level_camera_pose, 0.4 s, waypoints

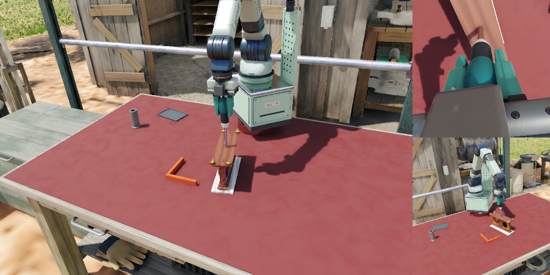R 30 489 1017, 1 100 0, -93 1 38, 34. Camera 760, -3 50 87, 100 7 0
R507622504501600500407501538034

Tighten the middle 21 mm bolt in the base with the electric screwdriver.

R507623504501600500407501538024
